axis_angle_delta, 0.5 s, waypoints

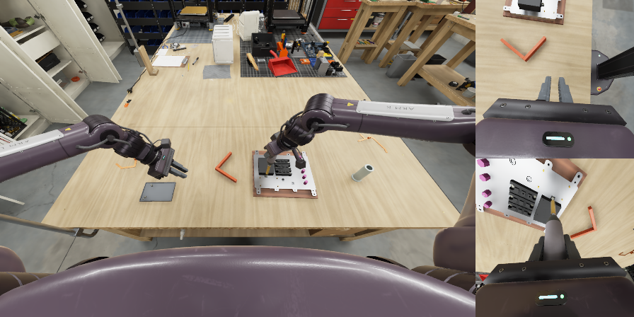R 513 -136 200, 32 19 -93, -50 87 0, 36. L 435 210 178, 0 -56 -83, -100 0 0, 15. Base. Head 0 55. Camera 128 1 716, 57 0 -82, 0 -100 0

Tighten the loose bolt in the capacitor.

right position: 0.0 0.0 -1.8; gripper: 0.0
left position: 0.0 0.0 0.0; rotation: 0.90 -0.41 -0.17 0.1
base: 0.0 0.0 0.0
